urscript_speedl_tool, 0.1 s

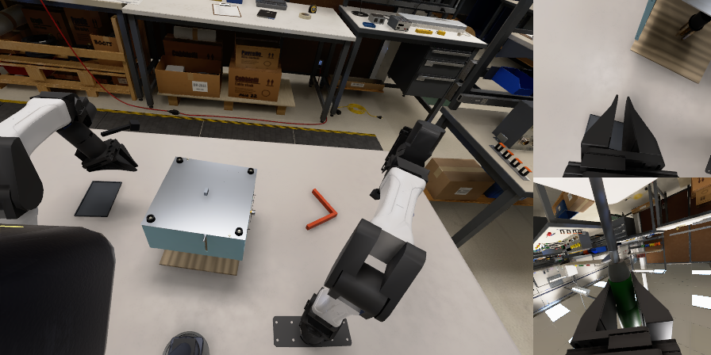R 442 441 566, 51 25 82, -85 0 53, 29. L -329 583 577, 41 91 11, 16 4 -99, 14. Camera 1497, 9 71 70, 99 -12 0

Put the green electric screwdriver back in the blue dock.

speedl(in_tool([0.012, -0.215, 0.036, 0.48, -0.25, 0.11]), a=5) # right
rq_move(190) # right
speedl(in_tool([0.000, 0.000, 0.000, 0.00, 0.00, 0.00]), a=5) # left
rq_move(206) # left
